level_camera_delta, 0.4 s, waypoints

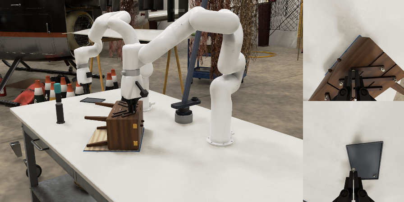R -444 555 2230, 15 97 -16, 48 7 87, 2. L -95 453 1491, -1 100 0, -78 -1 -62, 6. Camera 635, 0 27 96, 100 2 0

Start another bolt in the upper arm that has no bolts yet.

R500500500500500500498 L511503501500606499494
